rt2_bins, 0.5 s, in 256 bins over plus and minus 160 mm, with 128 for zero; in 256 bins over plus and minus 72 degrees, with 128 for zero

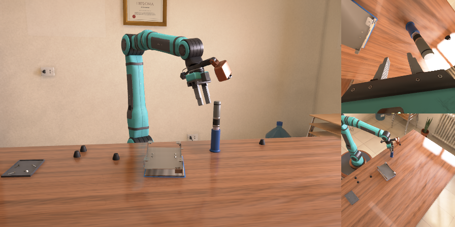R 595 -10 230, 32 9 -94, -27 96 1, 48. Base. Camera 1427 -801 418, -78 58 -21, 59 80 2

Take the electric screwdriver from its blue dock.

0 122 181 145 121 154 96 144 128 128 128
